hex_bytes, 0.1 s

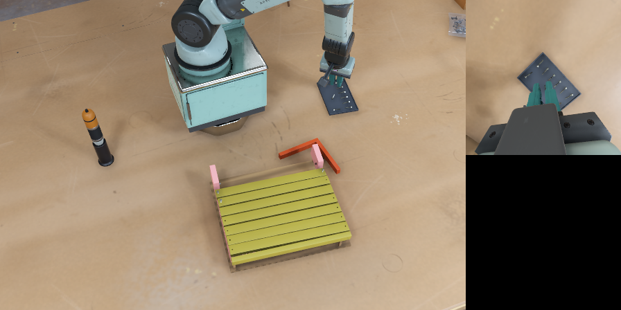R 275 1153 1198, 12 95 29, 92 0 -39, 12. Camera 1219, -4 78 62, 100 5 0

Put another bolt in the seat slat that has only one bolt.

8068028147FE7ED7FDDEF
